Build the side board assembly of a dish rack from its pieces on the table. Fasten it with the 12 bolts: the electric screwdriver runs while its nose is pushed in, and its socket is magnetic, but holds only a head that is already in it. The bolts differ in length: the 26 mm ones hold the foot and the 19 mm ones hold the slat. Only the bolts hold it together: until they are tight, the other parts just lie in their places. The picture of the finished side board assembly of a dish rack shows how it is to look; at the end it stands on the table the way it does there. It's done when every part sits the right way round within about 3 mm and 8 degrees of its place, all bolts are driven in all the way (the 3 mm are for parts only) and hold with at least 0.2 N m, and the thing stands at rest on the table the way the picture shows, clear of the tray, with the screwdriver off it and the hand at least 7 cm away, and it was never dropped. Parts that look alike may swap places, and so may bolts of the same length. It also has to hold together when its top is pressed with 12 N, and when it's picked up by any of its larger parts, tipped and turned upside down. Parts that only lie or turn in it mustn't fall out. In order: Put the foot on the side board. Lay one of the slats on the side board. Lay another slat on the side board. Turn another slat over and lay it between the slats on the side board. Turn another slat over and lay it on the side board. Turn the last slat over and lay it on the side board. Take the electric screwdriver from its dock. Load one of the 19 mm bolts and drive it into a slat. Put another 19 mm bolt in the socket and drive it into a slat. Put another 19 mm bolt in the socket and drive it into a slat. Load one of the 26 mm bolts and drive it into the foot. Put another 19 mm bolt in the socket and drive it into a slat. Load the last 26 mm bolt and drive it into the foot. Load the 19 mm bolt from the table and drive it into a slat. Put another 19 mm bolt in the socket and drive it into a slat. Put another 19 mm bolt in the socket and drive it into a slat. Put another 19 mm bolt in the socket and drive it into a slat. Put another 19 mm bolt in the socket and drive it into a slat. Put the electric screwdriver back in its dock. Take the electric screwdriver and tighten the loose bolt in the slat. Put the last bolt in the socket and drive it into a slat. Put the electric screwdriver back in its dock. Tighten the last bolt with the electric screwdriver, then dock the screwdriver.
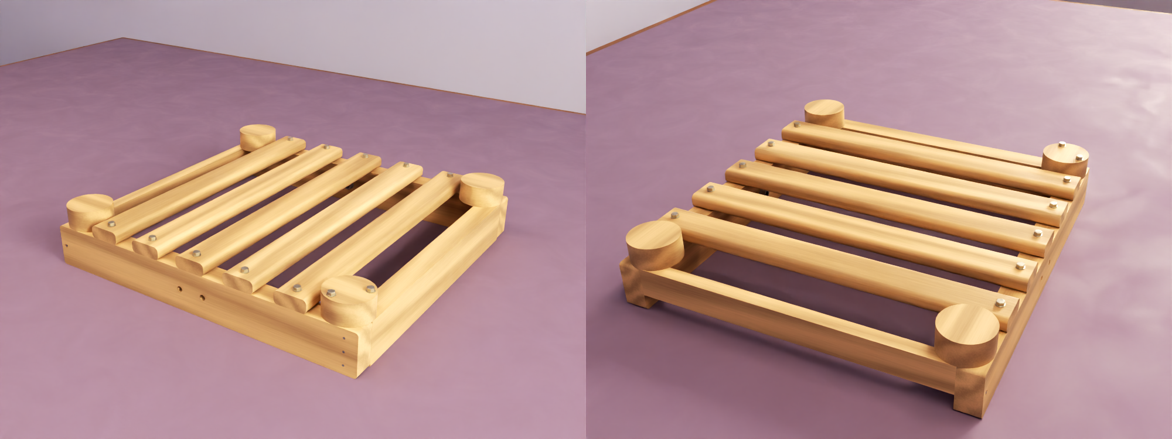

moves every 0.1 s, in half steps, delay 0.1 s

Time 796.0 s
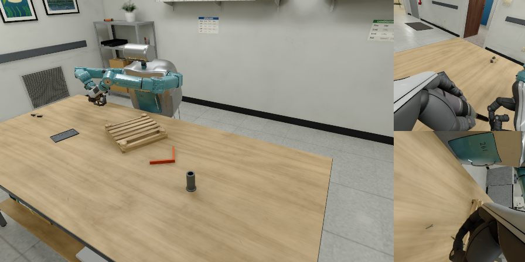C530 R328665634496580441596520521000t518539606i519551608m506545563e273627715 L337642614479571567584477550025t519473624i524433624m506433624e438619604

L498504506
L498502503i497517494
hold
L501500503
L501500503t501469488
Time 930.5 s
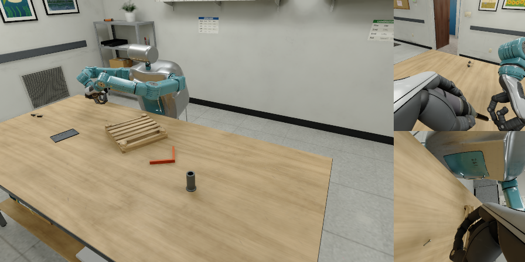C530 R329665642507583445598504519000t517540606i520550608m507545563e288630729 L334638617492573568598492520025t520473623i523432625m506433624e431623593

hold
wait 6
Lt500469488
hold
hold
hold
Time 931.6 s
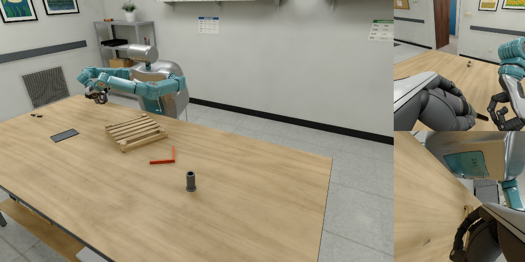C530 R329665642507583445598504519000t517540606i520550608m507545563e288630729 L334639617492573568598492520025t520473623i523432625m506433624e431623593

hold
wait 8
R499496504 L502494497
R497492508 L503492492
R498490511503502499500t501503499i500498498m500500502 L508488484498498499500
R498490511506508494500t500501500i499501499m500498507 L515484474496496495500
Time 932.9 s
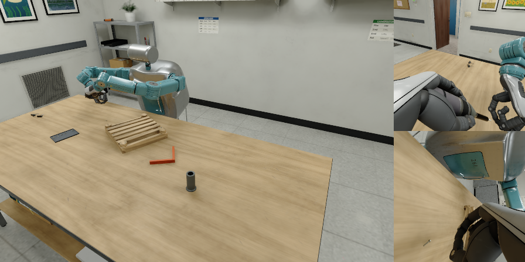C530 R328664643507583445598504519000t517540606i520550608m507545563e288630730 L334638616492573568598492520025t520473623i523432625m506433624e431623593

R498494503510516488500t500497500i499507500m500500508 L524480460493494493500e516470498
R497500498514524483500t500499501i499504501m500500506 L530480450489492491500
R499510490520532477500t500496501i498507501m500500506 L541478438487488487500
R499516483525540473500i499504500 L548478426485484483500
R500518478526544474500m499500502 L555478424482482484500
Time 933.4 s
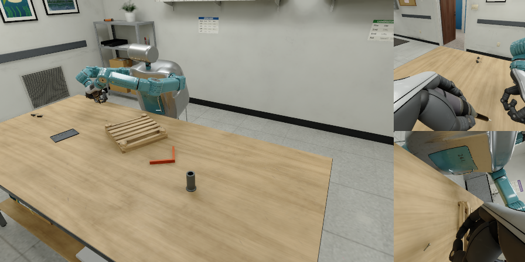C530 R328664643509588453600491501000t517538606i519556608m507544572e288630731 L341634605493578562595486528025t520473624i523432625m506433624e436617592

R500520478526544474500e499498494 L558482423480482482500
R500520478527544477500 L559486421479482481500t501469488e532464499
R500520478528546480500e500498493 L559492421479480481500
R500522478529546481500 L558494419479480484500e531474501
R503520481528548483500 L560488422478480486500
